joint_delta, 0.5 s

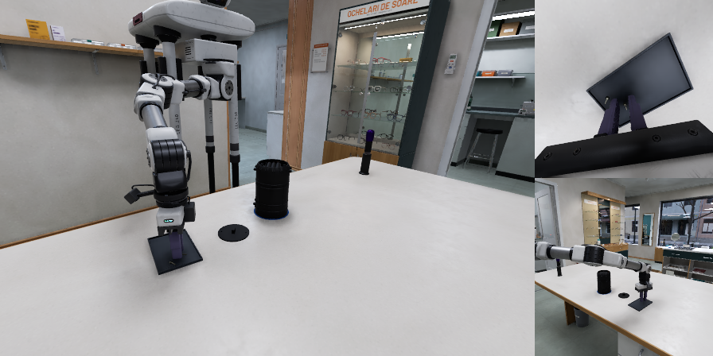R joints 67 89 -113 58 -78 70 108, 743 -414 21, 1 0 -100, -87 49 0, 17. Torso joints 657. Base. Camera 1242 -581 377, -71 62 -34, 65 76 3

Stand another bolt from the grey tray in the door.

R498495498496498496498497
